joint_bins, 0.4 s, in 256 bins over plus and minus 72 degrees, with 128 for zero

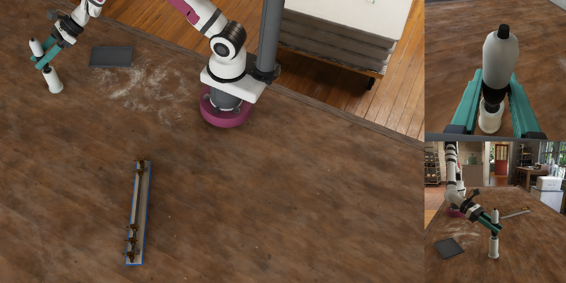R joints 86 51 90 80 57 29, 218 -548 896, 78 -41 -48, -47 -88 0, 30. Camera 763 382 1848, -48 -27 -84, -49 87 -1

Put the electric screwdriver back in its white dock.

128 133 127 131 129 123 0
